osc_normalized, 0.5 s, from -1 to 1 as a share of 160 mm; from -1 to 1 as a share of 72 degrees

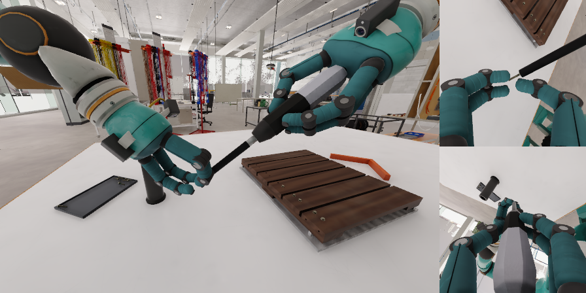R 397 -114 229, 6 75 -66, -84 -32 -44, 18, tips 0 -18 144, 12 17 146, -12 18 146. L 394 9 118, 0 -64 -77, -59 -62 52, 7, tips 0 12 129, 12 -12 131, -12 -12 131. Base. Head -4 20. Camera 197 -7 255, 94 -7 -34, -8 -100 0

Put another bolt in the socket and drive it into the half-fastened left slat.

[0.042, -0.095, 0.060, -0.051, -0.038, 0.042, 0.94, 0.000, 0.000, 0.000, 0.000, 0.000, 0.000, 0.000, -0.011, -0.011, 0.016, 0.111, 0.057, 0.013, -0.007, -0.006, 0.87, 0.000, 0.006, 0.000, 0.000, 0.000, 0.000, 0.000, 0.000, 0.000, 0.000, 0.000, 0.000, 0.000, 0.000]
